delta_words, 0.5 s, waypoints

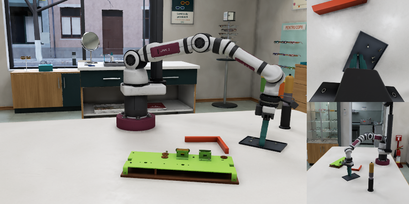R 394 370 1082, -9 100 3, 28 0 96, 6. Camera 385, 0 20 98, 100 -1 0

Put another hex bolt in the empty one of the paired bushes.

R left 148 up 49 near 87 tipaway 25 ccw 15 tipright 18 close 6
